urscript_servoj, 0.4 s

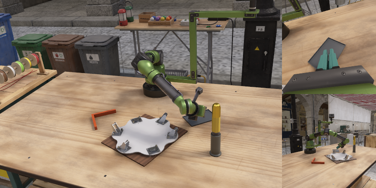R joints -6 70 53 74 -42 107 23, 261 318 53, -81 9 -58, 11 99 0, 8. Camera 1437 589 783, -80 -39 -45, -39 92 -10
servoj([-0.0986, 1.2243, 0.9299, 1.2860, -0.7266, 1.8722, 0.4078])
rq_move(232)

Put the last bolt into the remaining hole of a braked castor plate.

servoj([-0.0694, 0.9717, 0.9380, 1.3702, -0.8752, 1.7727, 0.4251])
rq_move(239)
